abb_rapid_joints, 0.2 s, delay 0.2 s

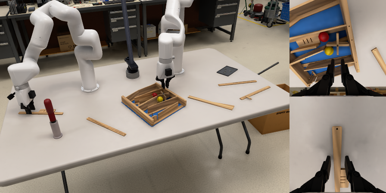R joints -25 14 -40 140 18 30 35, 228 -708 36, 0 0 -100, -92 40 0, 35. L joints 38 2 -4 133 1 46 -147, 417 86 128, -1 0 -100, 1 100 0, 15. Camera 1566 -414 833, -81 26 -53, 33 94 -4
T_ROB_R: MoveAbsJ [-24.7,14.1,-39.8,140.2,18.1,30.4,34.6], vmax, fine, tool0;
T_ROB_R: g_MoveTo 34.9;
T_ROB_L: MoveAbsJ [38.4,1.6,-4.2,132.8,0.6,46.3,-146.7], vmax, fine, tool0;
T_ROB_L: g_MoveTo 14.8;

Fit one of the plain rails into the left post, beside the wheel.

T_ROB_R: MoveAbsJ [-25.2,16.4,-38.8,140.2,21.7,28.6,32.0], vmax, fine, tool0;
